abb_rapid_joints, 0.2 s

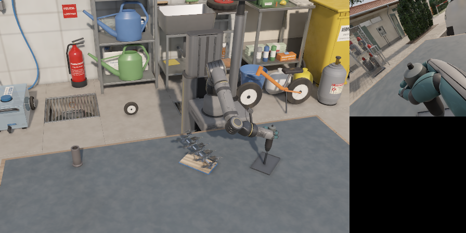R joints 30 40 24 86 61 72 -37, 521 106 928, -45 83 -34, 89 45 -9, 0, tips 12 32 103, 17 45 104, 3 41 104. Torso joints 429. Base. Camera 1726 -732 1843, -82 24 -52, 28 96 1
MoveAbsJ [30.0,40.1,23.9,86.4,60.6,72.3,-37.2], vmax, fine, tool0;
g_MoveTo 0.0;
Set_thumb [12.3,31.7,103.1];
Set_index [17.4,44.6,104.0];
Set_middle [3.2,40.6,103.7];
Set_torso [428.9];
Set_base [0.0,0.0,0.0];

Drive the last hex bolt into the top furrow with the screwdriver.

MoveAbsJ [30.5,39.0,24.0,87.9,60.8,72.2,-37.7], vmax, fine, tool0;
Set_thumb [13.0,34.7,102.9];
Set_index [17.3,41.3,102.8];
Set_middle [3.2,40.7,103.8];
Set_base [0.2,-0.1,0.0];
